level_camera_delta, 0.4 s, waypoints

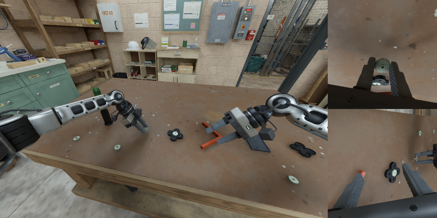R 195 323 283, -71 70 5, -70 -71 5, 70. L -101 409 409, 53 84 -4, 18 -6 98, 26. Base. Camera 445, 0 57 82, 100 0 0

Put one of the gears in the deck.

R501499500 L588487496512520532491 B500500500
